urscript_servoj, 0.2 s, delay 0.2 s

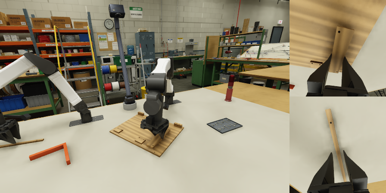R joints -75 23 97 60 90 24, 163 -610 790, 0 0 -100, 99 -16 0, 32. L joints 38 48 57 67 87 -21, 427 20 787, 8 -13 -99, 86 51 0, 34. Camera 891 -222 1161, -88 34 -33, 38 93 -5
servoj([-1.3047, 0.4092, 1.6939, 1.0413, 1.5744, 0.4248]) # right
rq_move(146) # right
servoj([0.6663, 0.8378, 0.9981, 1.1661, 1.5183, -0.3644]) # left
rq_move(140) # left

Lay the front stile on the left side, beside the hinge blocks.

servoj([-1.3046, 0.4234, 1.7389, 0.9833, 1.5744, 0.4246]) # right
servoj([0.6651, 0.8378, 0.9998, 1.1581, 1.5183, -0.3646]) # left
rq_move(174) # left
